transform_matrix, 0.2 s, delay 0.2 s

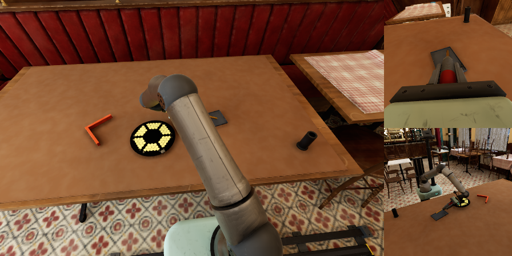R 583 61 60, -9 -91 -41, -100 10 0, 30. Base. Camera 9 141 650, 63 -7 -77, -12 -99 0
matrix: -0.040 -0.995 -0.088 0.583 -0.406 0.097 -0.909 0.061 0.913 0.000 -0.408 0.060; gripper: 0.030
base: 0.000 0.000 0.000

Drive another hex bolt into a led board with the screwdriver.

matrix: -0.040 -0.995 -0.088 0.582 -0.404 0.097 -0.909 0.061 0.914 0.000 -0.406 0.073; gripper: 0.000
